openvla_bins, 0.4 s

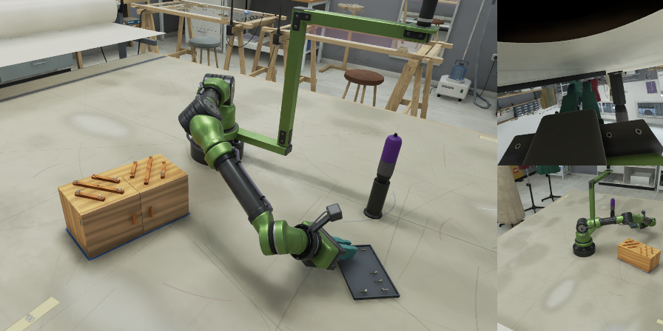R 215 183 821, 76 23 60, -45 -48 76, 11. Camera 1348, 6 -86 -51

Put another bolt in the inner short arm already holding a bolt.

128 132 129 128 128 128 30
